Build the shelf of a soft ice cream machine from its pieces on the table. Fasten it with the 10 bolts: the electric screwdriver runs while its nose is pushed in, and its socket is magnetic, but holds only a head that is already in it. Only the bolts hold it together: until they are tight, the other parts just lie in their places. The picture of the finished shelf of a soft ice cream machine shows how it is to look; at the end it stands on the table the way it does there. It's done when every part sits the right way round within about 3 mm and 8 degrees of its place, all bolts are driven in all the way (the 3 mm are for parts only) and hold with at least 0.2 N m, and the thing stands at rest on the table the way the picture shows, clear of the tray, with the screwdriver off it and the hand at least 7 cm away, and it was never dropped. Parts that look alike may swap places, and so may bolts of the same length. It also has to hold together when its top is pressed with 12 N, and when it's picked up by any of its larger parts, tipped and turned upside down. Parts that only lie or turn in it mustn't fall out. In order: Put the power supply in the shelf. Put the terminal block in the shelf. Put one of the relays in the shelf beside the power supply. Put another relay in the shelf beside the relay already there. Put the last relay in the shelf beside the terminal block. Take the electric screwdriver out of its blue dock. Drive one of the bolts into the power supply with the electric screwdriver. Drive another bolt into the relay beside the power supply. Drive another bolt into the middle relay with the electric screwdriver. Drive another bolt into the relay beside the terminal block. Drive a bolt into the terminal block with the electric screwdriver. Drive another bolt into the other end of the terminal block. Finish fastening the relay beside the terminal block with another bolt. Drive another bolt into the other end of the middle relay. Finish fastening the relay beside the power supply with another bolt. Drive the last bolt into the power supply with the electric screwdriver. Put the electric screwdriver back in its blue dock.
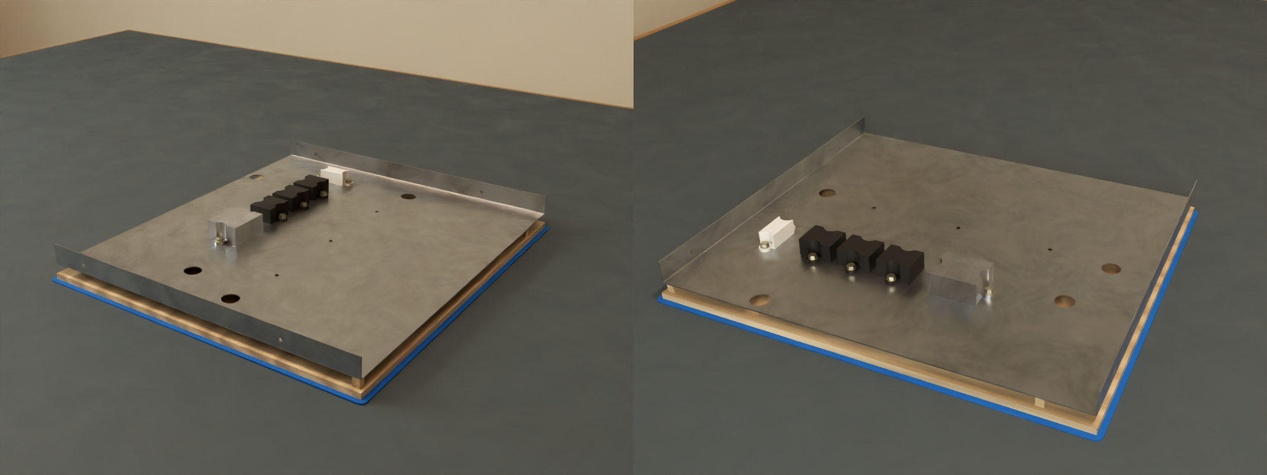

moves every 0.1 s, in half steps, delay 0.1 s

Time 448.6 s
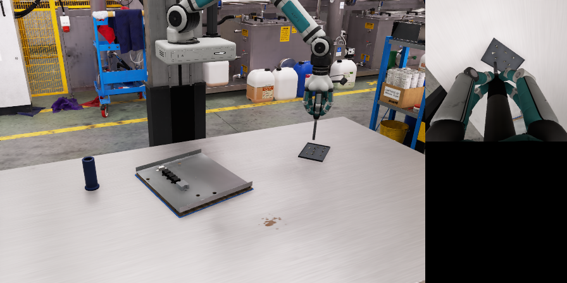C524 R603621600502600496425499433022t500480646i520495646m511516646r490515646l482495646e532495643

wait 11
Rm476464461r525466463
hold
hold
Rl540513462
hold
hold
hold
hold
Ri458512461
hold
hold
hold
Rr524466463
hold
hold
hold
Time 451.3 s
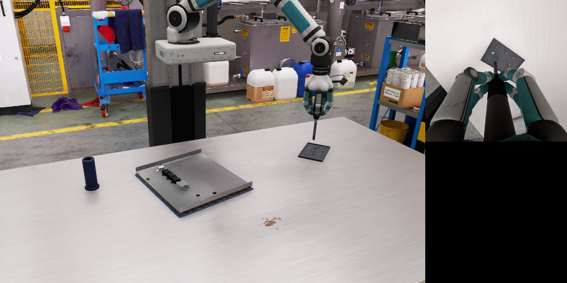C524 R603621600502600496425499433022t500480646i520495646m511516646r490515646l483495646e532495643

hold
hold
hold
hold
hold
hold
hold
hold
hold
hold
hold
hold
hold
hold
hold
hold
hold
Rm475465461
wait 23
Rr525467463
hold
hold
hold
hold
Rm476464461
hold
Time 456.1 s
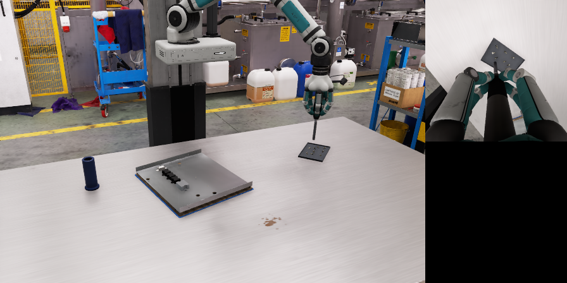C524 R603621600502600496425499433022t500480646i520495646m511516646r490515646l483495646e532495643

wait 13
Rt501532476
Rt501532476r524466463
Rt501532476
Rt501532476
Rt501532476
Rt501532476
Rt501532476
Rt501532476
Rt501532476
Rt501532476
Rt501532476
Rt501532476
Rt501532476
Rt501532476
Rt501532476
Rt501532476
Rt501532476m475465461
Rt501532476
Rt501532476
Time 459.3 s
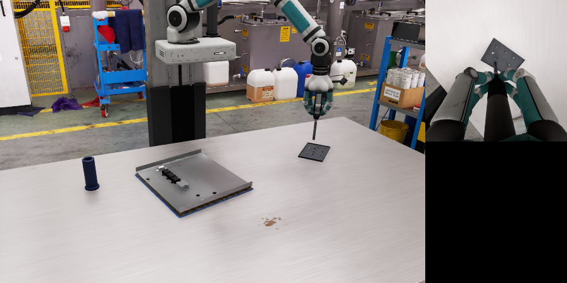C524 R603621600502600496425499433022t500480646i520495646m511516646r490515646l483495646e532495643

Rt501532476
Rt501532476
Rt501532476
Rt501532476
Rt501532476
Rt501532476
Rt501532476
Rt501532476
Rt501532476
Rt501532476r525467463
Rt501532476
Rt501532476
Rt501532476
Rt501532476
Rt501532476
Rt501532476
Rt501532476
Rt501532476m476464461
Rt501532476
Rt501532476
Rt501532476
R500504500t501532476
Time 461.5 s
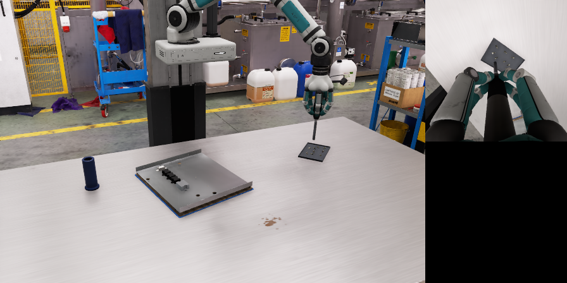C524 R603621600502600496425499433022t500480646i520495646m511516646r490515646l483495646e532495643

R502514500500502500500t501532476
R504526499t501532476
R506532497t501532476
R504530497t501532476
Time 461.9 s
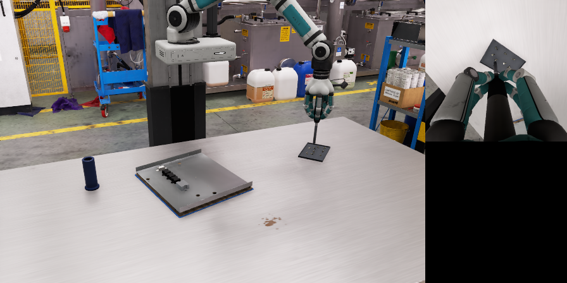C524 R604626599502600496425499434022t500480646i520495646m511516646r490515646l483495646e534498642

R500518500t501532476
R498508502t501532476i457511460
R498502502500498500500t501532476
R500502512500486500500t501532476
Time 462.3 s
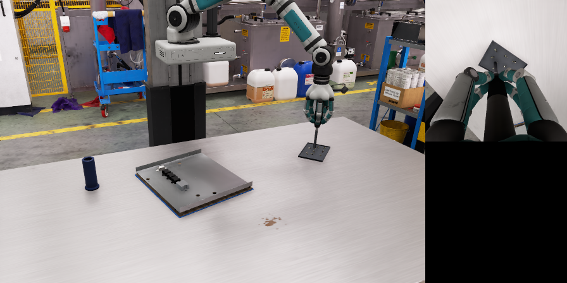C524 R605630599502600496425499434022t500480646i520495646m511516646r490515646l483495646e536502641

R501502528500470500500t501532476
R509500537500446500500t501532476l540513463
R516500534500422500500t501532476
R527502516502408500500t501532476m475465461
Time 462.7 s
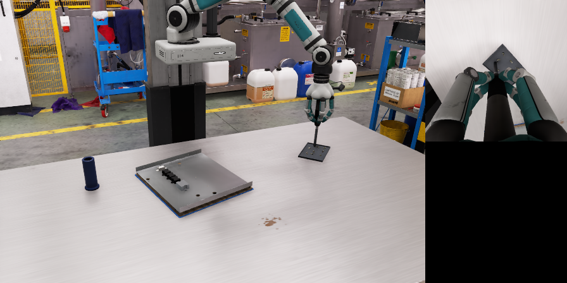C524 R607630605503600497447499415022t500480646i520495646m511516646r490515646l483495646e536501643

R538502497502404500500t501532476
R541500489500420498500t501532476
R535500490500446498500t501532476
R527500493500470500500t501532476i458512460
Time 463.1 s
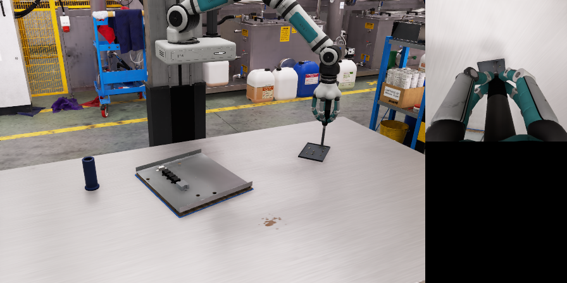C524 R615630604504600500509499400022t500480646i520495646m511516646r490515646l483495646e540508643

R519500495t501532476
R512500498t501532476
R506498501t501532476
R501494504499500496500t501532476
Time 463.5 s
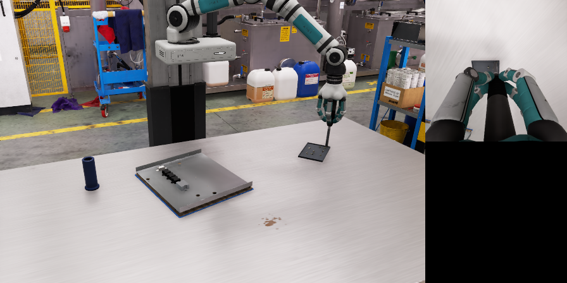C524 R618630603503600499515499401022t500481646i519495646m511516646r490515646l482495646e541511643

R497486507499502494500t501532476r525466463
R486484513492508489500t501532476m476464461
R471484521482514481500t501532476
R459488530479516471500t501532476
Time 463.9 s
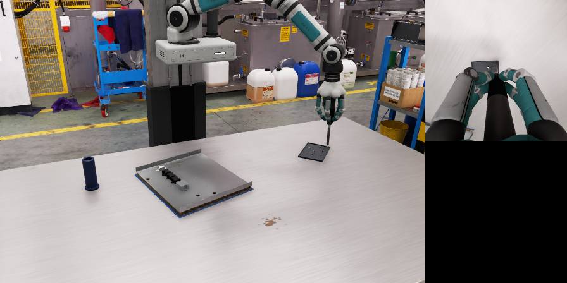C524 R617629604508600494511494401022t500480646i520495646m511516646r490515646l483495646e540507644

R450494527484518464500t501532476
R446502518489516459500t501532476
R447508511493510461500t501532476
R450510507493504461500t501532476
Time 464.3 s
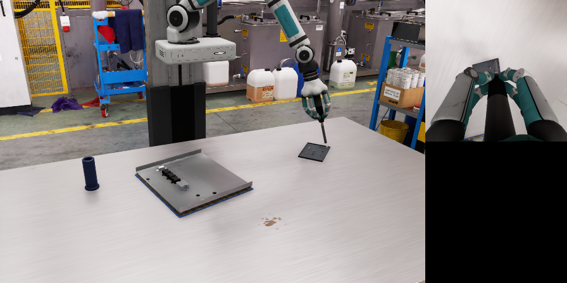C524 R608628609533593481495482402022t500480646i520495646m511516646r490515646l483495646e532491649

R450514507497508458500t501532476
R449520509504512455500t501532476
R448526505512518451500t501532476
R449530499519522448500t501532476
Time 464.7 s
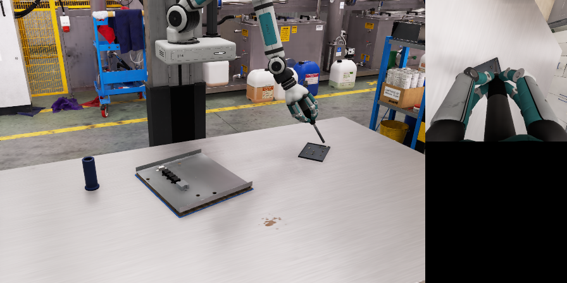C524 R598632610558578477482485403022t500481646i520495646m511516646r490515646l483495646e529488646

R452532494527524448500t501532476
R458532493534522449500t501532476
R464534492538520449500t501532476
R466536492538518451500t501532476
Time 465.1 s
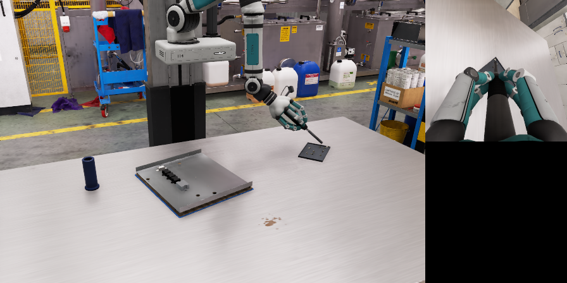C524 R589640609582554480464521409022t500481646i520495646m511516646r490515646l483495646e529505629

R471536495531514458500t501532476
R478530500523510468500t501532476
R486516502513504481500t501532476
R494504501t501532476i458511461
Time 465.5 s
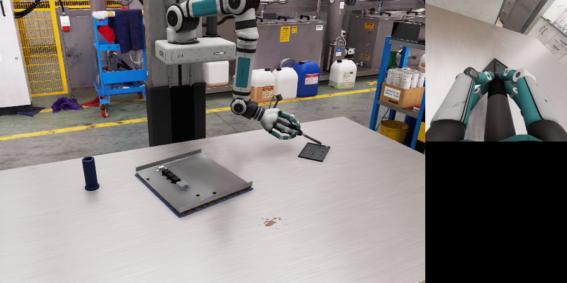C524 R585646608591537481465544417022t500481646i520495646m511516646r490515645l483495646e528520621

Rt501532476
Rt501532476
Rt501532476
Rt501532476
Rt501532476
Rt501532476
Rt501532476
Rt501532476
Rt501532476
Rt501532476
Rt501532476
Rt501532476
Rt501532476
Rt501532476
Rt501532476
Rt501532476
Rt501532476
Rt501532476
Rt501532476
Rt501532476
Rt501532476
Rt501532476
Rt501532476
Rt501532476
Rt501532476r525467463
Rt501532476
Rt501532476
Rt501532476
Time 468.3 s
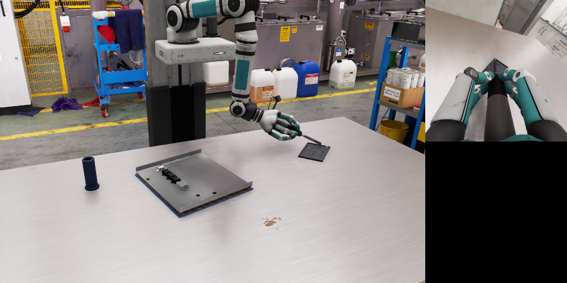C524 R585646608591536482466545417022t500481646i520495646m511516646r490515645l483495646e527522620

Rt501532476
Rt501532476
Rt501532476
Rt501532476
Rt501532476
Rt501532476
Rt501532476
Rt501532476
Rt501532476
Rt501532476
Rt501532476
Rt501532476
Rt501532476
Rt501532476
Rt501532476
Rt501532476
Rt501532476
Rt501532476
Rt501532476
R498498500498500500500t501532476
R504502501492498501500t501532476
R511506504488494502500t501532476
R515510503484492503500t501532476
R513510502484494503500t501532476
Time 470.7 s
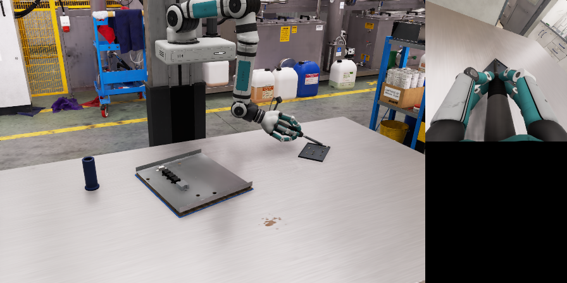C524 R587648609591536482468538413022t500481646i520495646m511516646r490515645l483495646e529524620

R511506502490496502500t501532476
R509502503t501532476
R509500503t501532476i457511461
R508500501t501532477
